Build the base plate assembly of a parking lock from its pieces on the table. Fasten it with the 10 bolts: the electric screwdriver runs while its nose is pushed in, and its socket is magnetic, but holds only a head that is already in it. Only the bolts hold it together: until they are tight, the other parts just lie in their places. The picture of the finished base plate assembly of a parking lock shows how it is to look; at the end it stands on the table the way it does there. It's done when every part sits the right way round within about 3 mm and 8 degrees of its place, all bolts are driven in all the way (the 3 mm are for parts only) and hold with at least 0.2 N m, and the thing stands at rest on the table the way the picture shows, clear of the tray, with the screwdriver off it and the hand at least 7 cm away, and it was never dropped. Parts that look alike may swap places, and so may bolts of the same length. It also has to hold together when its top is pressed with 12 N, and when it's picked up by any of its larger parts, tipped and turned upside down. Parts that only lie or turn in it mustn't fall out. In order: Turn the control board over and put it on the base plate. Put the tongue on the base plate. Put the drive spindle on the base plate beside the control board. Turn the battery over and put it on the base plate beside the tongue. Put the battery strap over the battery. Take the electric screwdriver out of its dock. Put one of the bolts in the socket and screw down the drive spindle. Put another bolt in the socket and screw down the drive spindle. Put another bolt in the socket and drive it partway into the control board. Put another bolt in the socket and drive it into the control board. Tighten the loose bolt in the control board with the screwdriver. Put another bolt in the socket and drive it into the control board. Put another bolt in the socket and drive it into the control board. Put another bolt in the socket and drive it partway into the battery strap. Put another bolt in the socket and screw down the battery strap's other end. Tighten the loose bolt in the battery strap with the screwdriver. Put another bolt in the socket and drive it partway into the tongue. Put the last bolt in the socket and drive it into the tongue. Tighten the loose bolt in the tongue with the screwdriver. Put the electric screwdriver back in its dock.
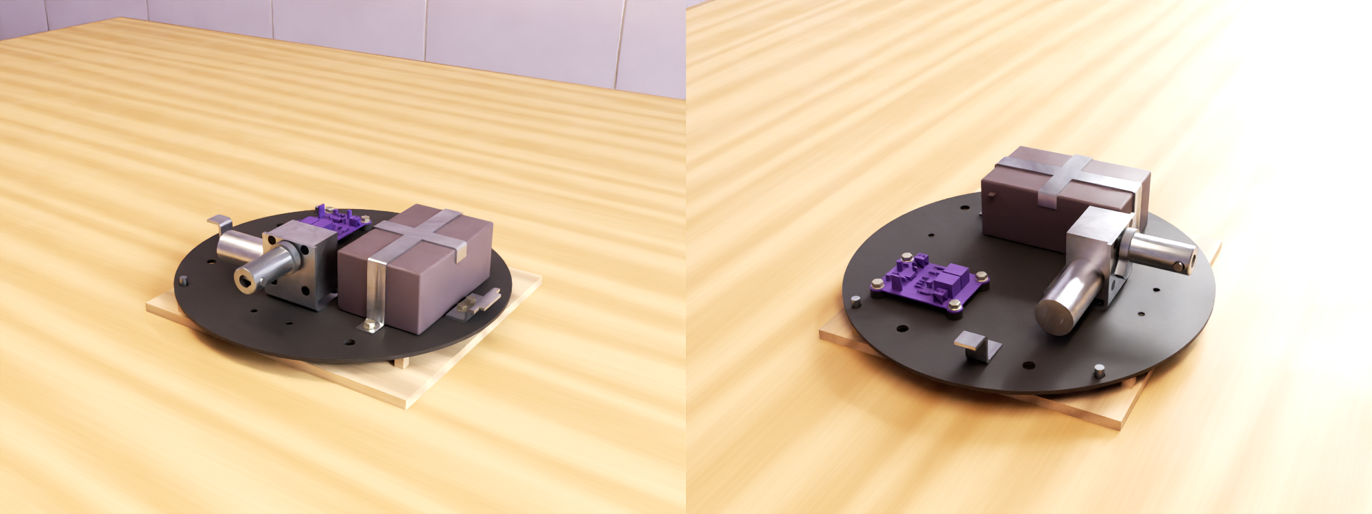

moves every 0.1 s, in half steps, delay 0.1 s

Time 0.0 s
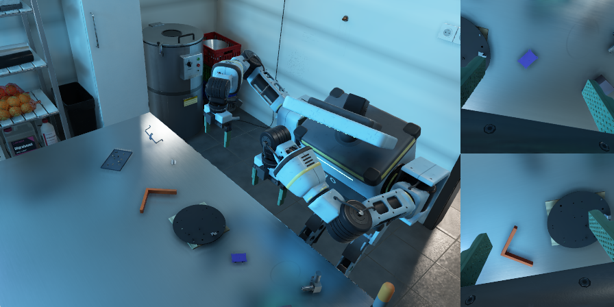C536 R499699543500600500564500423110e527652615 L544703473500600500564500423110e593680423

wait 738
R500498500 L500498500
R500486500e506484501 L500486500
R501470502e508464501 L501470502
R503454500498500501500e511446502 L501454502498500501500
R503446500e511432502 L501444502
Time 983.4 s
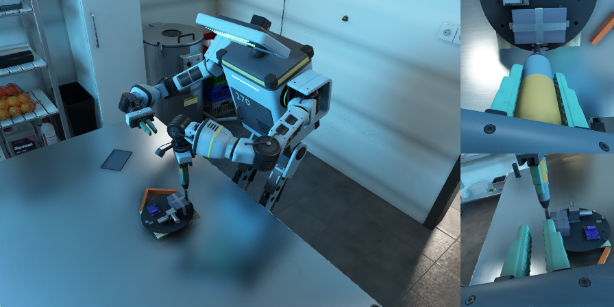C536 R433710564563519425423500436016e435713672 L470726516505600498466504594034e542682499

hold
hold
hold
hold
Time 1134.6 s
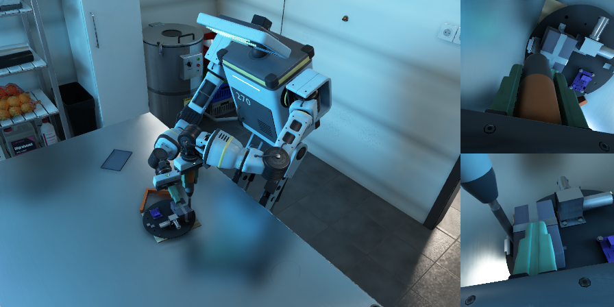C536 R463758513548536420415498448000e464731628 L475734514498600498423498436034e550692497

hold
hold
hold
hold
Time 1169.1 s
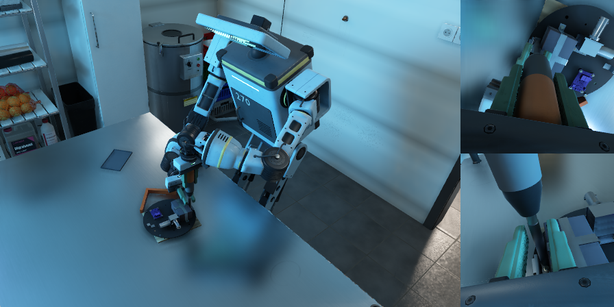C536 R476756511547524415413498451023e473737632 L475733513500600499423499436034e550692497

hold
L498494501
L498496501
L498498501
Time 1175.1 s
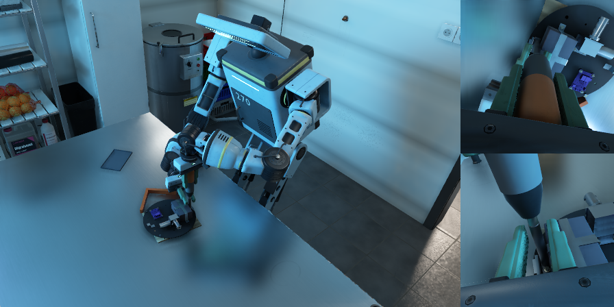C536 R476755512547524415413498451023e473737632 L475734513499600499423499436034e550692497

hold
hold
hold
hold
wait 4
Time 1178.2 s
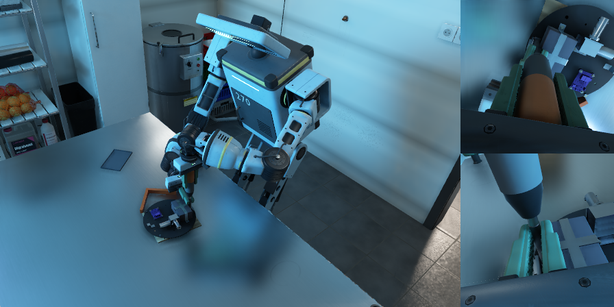C536 R476756511548524415413498451011e473737631 L475734513499600499423499436034e550692497

hold
hold
hold
hold
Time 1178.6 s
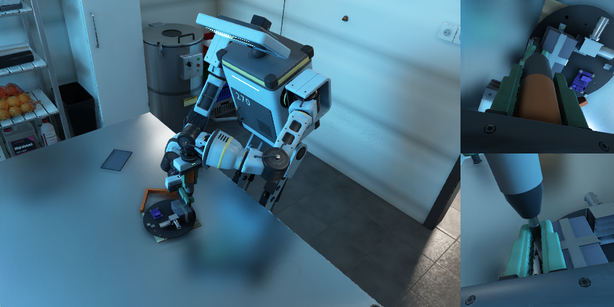C536 R476756511548524415413499451011e473737631 L475734513499600499423499436034e550692497

hold
hold
hold
hold
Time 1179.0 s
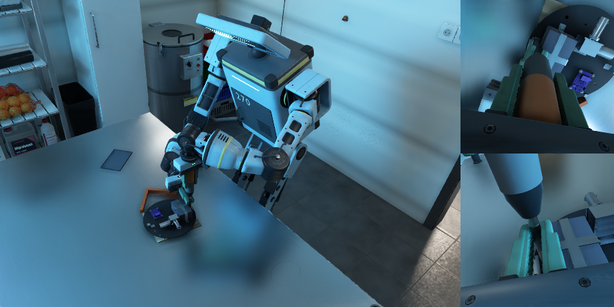C536 R476756511548524415413499451011e473737631 L475734513499600499423499436034e550692497

R499498498498498501500
R500498500498494501500
R499500498500492500500
R499500498500490500500
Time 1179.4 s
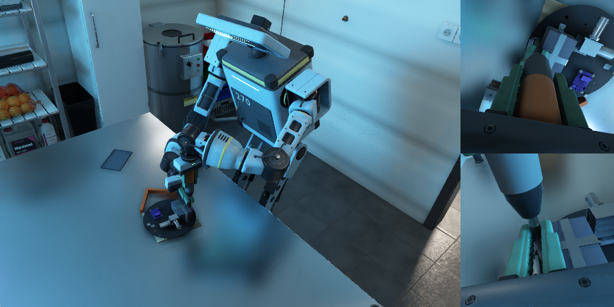C536 R476756512549524416414498449011e472736631 L475734513499600499423499436034e550692497

R500500500498488501500
R500500500500488503500
R500500500501488502500
R500500500501488502500
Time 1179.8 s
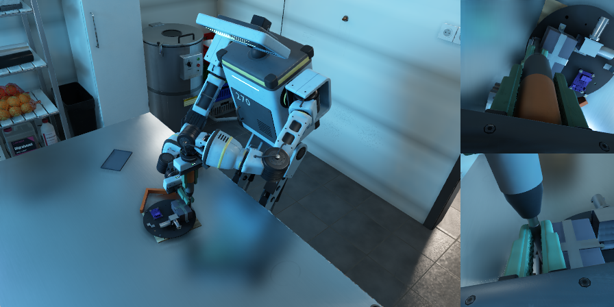C536 R476756512557524421419498441011e471734627 L475734513499600499423499436034e550692497

R500500500500490500500
R500500500498492501500
hold
hold
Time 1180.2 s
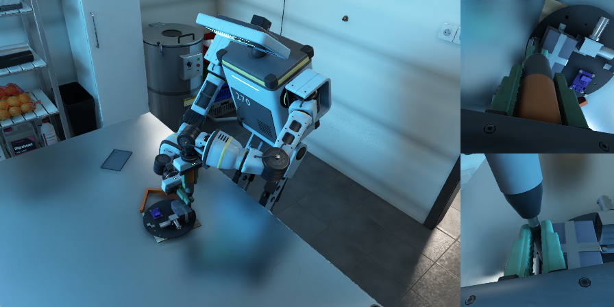C536 R476756512563524426424498435011e469731624 L475734513499600499423499436034e550692497

L498500501500500500500
hold
hold
L500500500
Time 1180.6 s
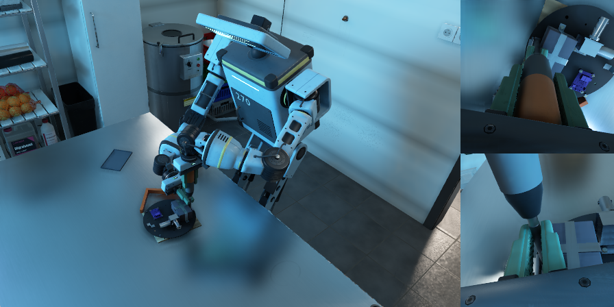C536 R476756512563524426424498435011e469731623 L475734513500600499423499436034e550692497

hold
hold
hold
hold
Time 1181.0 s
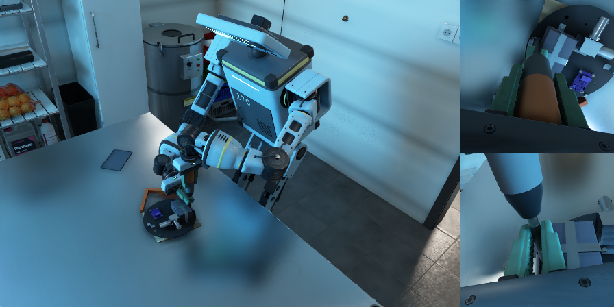C536 R476756512563524426424498435011e469731624 L475734513499600499423499436034e550692497

hold
hold
hold
hold
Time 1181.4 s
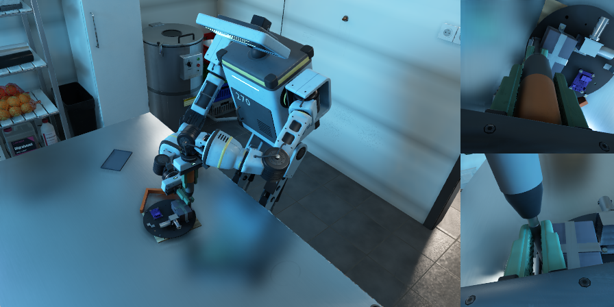C536 R476756512563524426424498435011e469731624 L475734513499600499423499436034e550692497

R500500500501498502500
R500500500501494502500
R500500500501490502500
R500500500501488502500
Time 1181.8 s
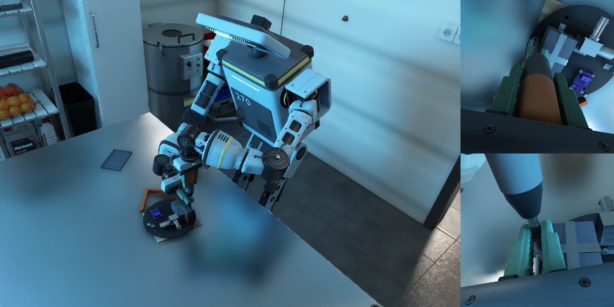C536 R476756512564524427425498434011e469730623 L475734513499600499423499436034e550692497

R500500500501488502500
R500500500500488503500
R500500500500486503500
R500500500501488502500
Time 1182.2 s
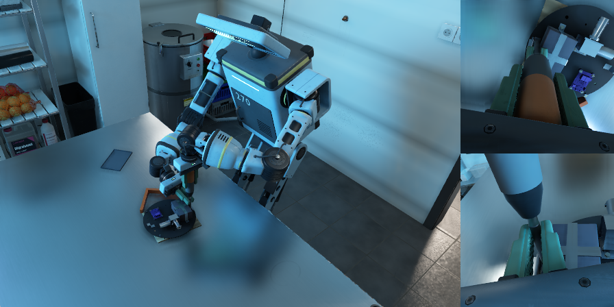C536 R476755512571524433432498427011e467725618 L475734513499600499423499436034e550692497

R500500500501490502500
hold
hold
R500500500500498503500
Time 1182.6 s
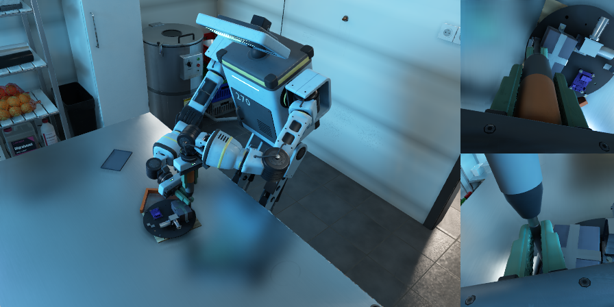C536 R476755512575524439437499422011e467720612 L475734513499600499423499436034e550692497

hold
hold
hold
hold
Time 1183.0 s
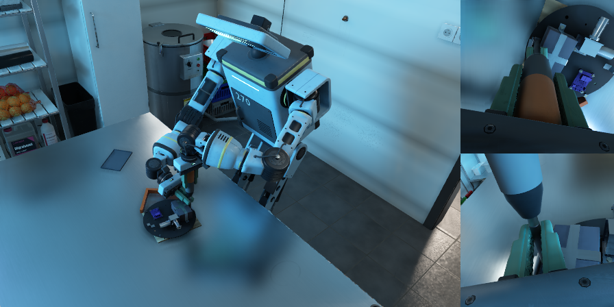C536 R476755512576524439438498422011e467719612 L475734513499600499423499436034e550692497

hold
hold
hold
hold
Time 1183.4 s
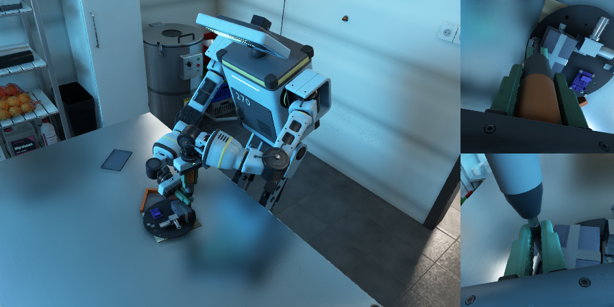C536 R476755512576524439438498422011e467719612 L475734513499600499423499436034e550692497

hold
hold
hold
hold
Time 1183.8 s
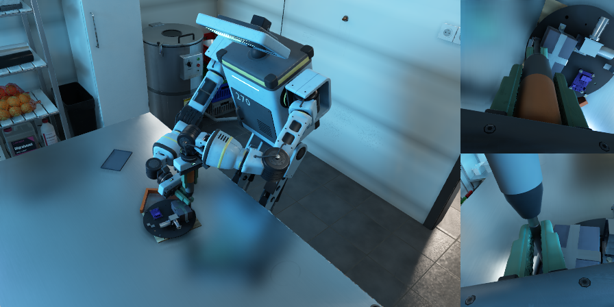C536 R476755512576524439438498422011e467719612 L475734513499600499423499436034e550692497

hold
hold
hold
hold
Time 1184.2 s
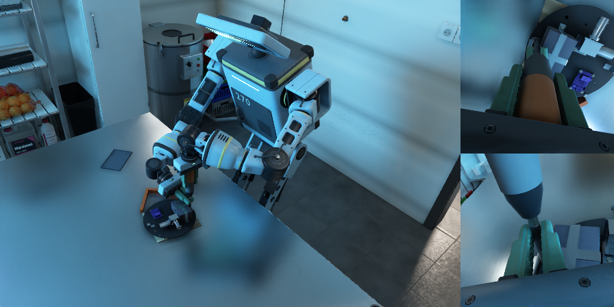C536 R476755512576524439438498422011e467719612 L475734513499600499423499436034e550692497

hold
hold
hold
hold
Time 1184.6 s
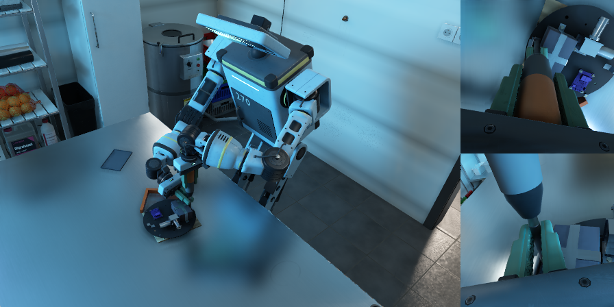C536 R476755512576524439438498422011e467719612 L475734513499600499423499436034e550692497

hold
hold
hold
hold
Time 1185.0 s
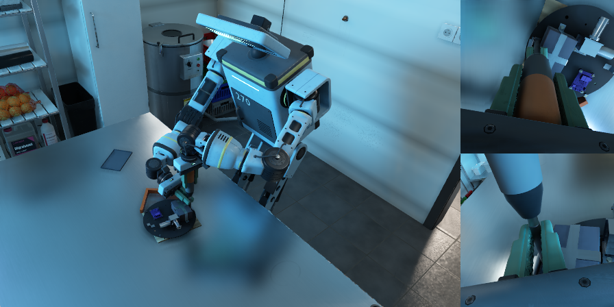C536 R476755512576524439438498422011e467719612 L475734513499600499423499436034e550692497

hold
hold
hold
hold
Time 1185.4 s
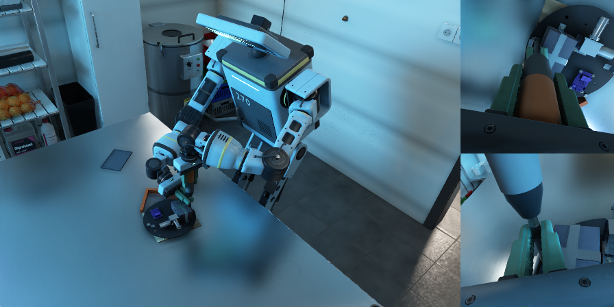C536 R476755512576524439438498422011e467719612 L475734513499600499423499436034e550692497

hold
hold
hold
hold
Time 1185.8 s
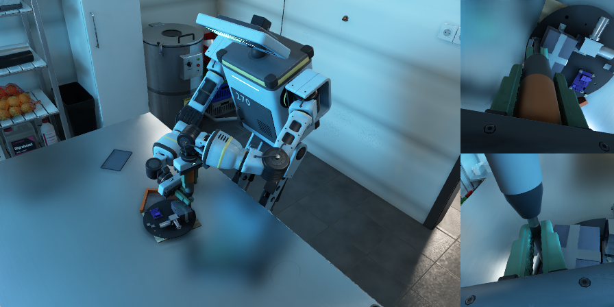C536 R476755512576524439438498422011e467719612 L475734513499600499423499436034e550692497

hold
hold
hold
hold
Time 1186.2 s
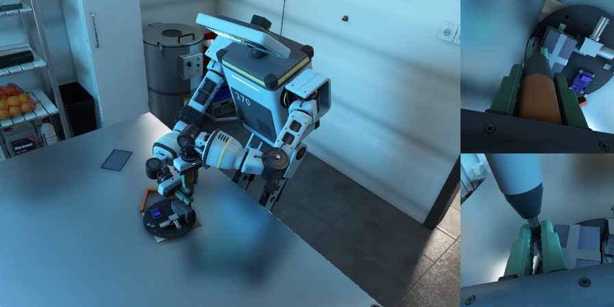C536 R476755512576524439438498422011e467719612 L475734513499600499423499436034e550692497

hold
hold
hold
hold
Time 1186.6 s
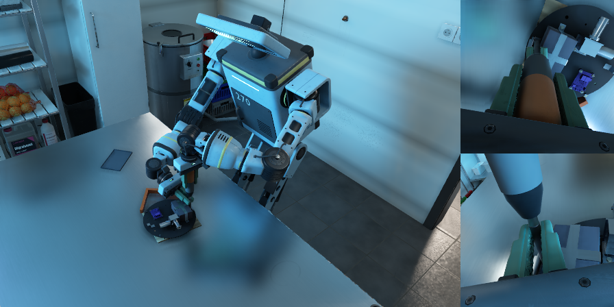C536 R476755512576524439438498422011e467719612 L475734513499600499423499436034e550692497

hold
hold
hold
hold
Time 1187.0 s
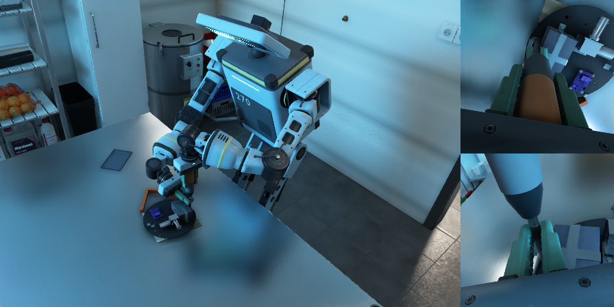C536 R476755512576524439438498422011e467719612 L475734513499600499423499436034e550692497

hold
hold
hold
hold
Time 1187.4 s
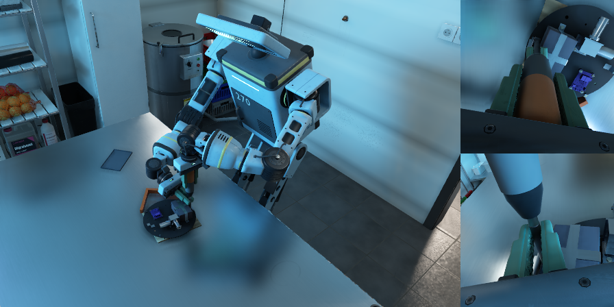C536 R476755512576524439438498422011e467719612 L475734513499600499423499436034e550692497

hold
hold
R500498500
R500496500
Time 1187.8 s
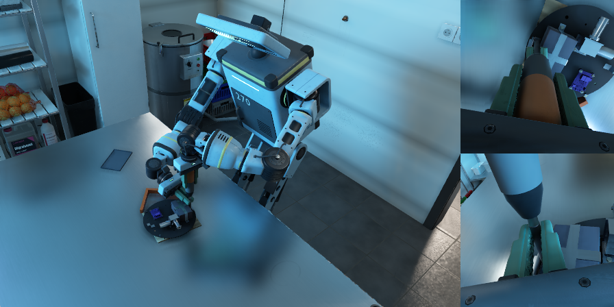C536 R476755512576524439438498422011e467719612 L475734513499600499423499436034e550692497

hold
R501494502
hold
hold
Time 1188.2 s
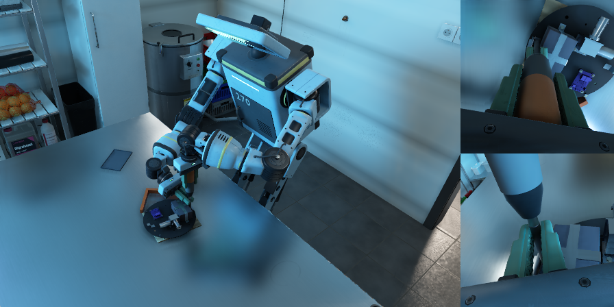C536 R476755512575525439438499422011e466720613 L475734513499600499423499436034e550692497

hold
hold
hold
hold
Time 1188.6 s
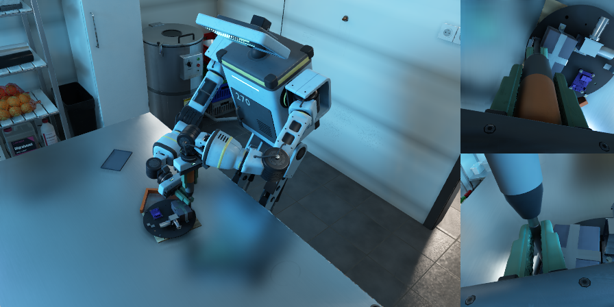C536 R476755512575525439437498422011e466720613 L475734513499600499423499436034e550692497

hold
hold
hold
hold
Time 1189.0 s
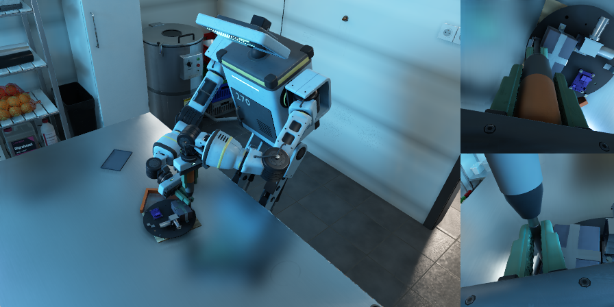C536 R476755512575525439437498422011e466720613 L475734513499600499423499436034e550692497

hold
hold
hold
hold
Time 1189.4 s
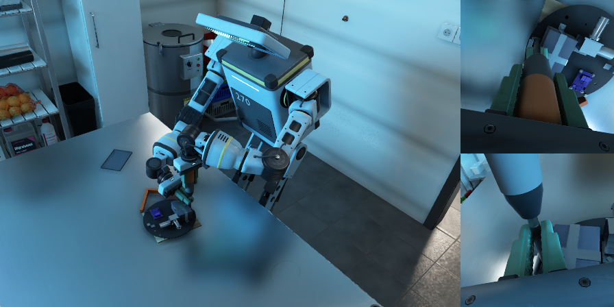C536 R476755512575525439437498422011e466720613 L475734513499600499423499436034e550692497

hold
hold
hold
hold
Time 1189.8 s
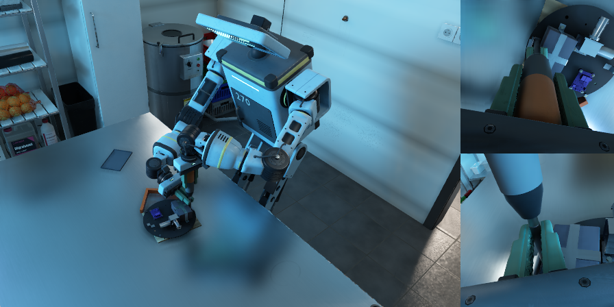C536 R476755512575525439437499422011e466720613 L475734513499600499423499436034e550692497

hold
hold
hold
hold
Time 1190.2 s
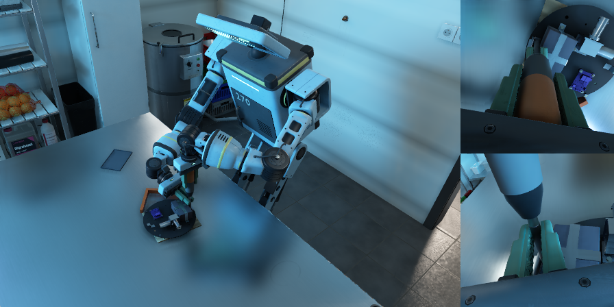C536 R476755512575525439437498422011e466720613 L475734513499600499423499436034e550692497

hold
hold
hold
hold
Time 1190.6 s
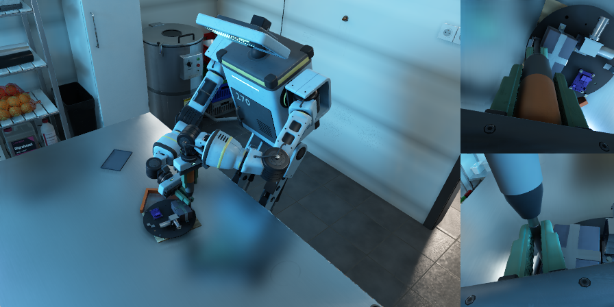C536 R476755512575525439437498422011e466720613 L475734513499600499423499436034e550692497

hold
hold
hold
hold
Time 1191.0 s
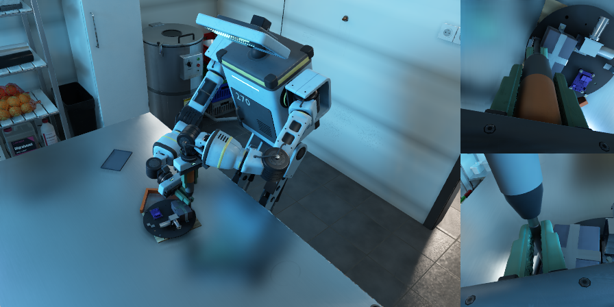C536 R476755512575525439437498422011e466720613 L475734513499600499423499436034e550692497

hold
hold
hold
hold
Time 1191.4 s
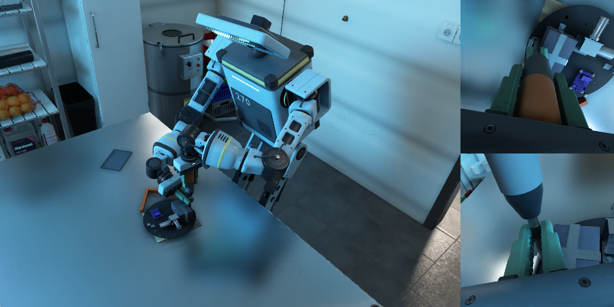C536 R476755512575525439438499422011e466720613 L475734513500600499423499436034e550692497

hold
hold
hold
hold
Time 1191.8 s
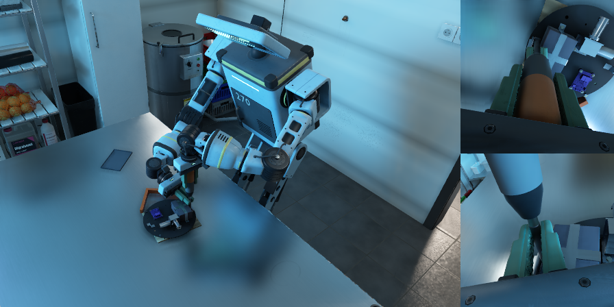C536 R476755512575525439438498422011e466720613 L475734513500600499423499436034e550692497

hold
hold
hold
hold
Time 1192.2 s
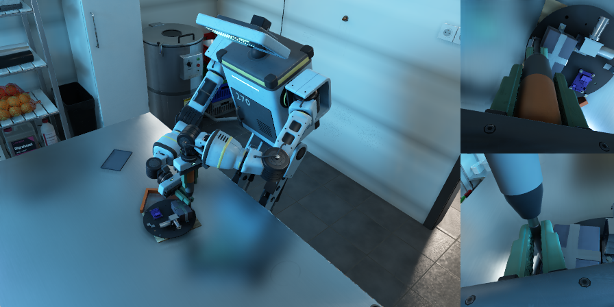C536 R476755512575525439438498422011e466720613 L475734513500600499423499436034e550692497

hold
hold
hold
hold
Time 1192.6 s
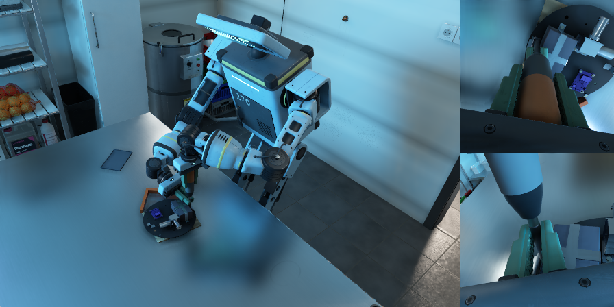C536 R476755512575525439438498422011e466720613 L475734513499600499423499436034e550692497

hold
hold
hold
hold
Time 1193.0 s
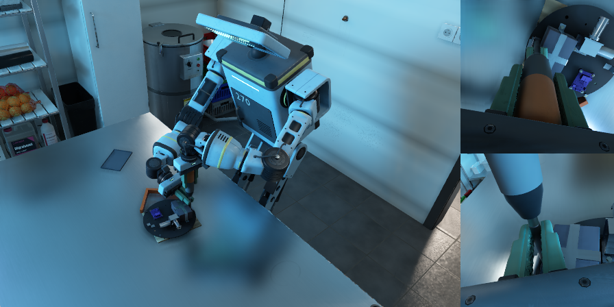C536 R476755512575525439438498422011e466720613 L475734513499600499423499436034e550692497

hold
hold
hold
hold
